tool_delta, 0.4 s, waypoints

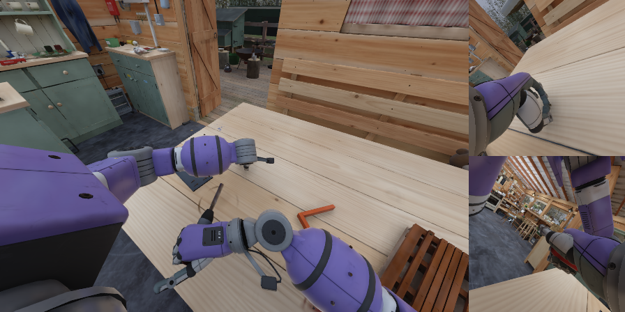R -121 411 93, -59 81 -5, -81 -59 -7, 0, tips 67 94 79, 21 34 70, 5 34 70, -11 33 66. L 51 495 458, 0 100 7, -6 7 -100, 0, tips 18 -40 106, 21 -52 108, 7 -45 63, -10 -43 55. Base. Head 36 44. Camera 503, 0 69 72, 100 0 0

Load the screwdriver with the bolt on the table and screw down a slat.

R500500499501500500500t496502500i500500496m500503493r500503493 L500500462500500506500t501495497i500505497m500500500r500500500 B500500500
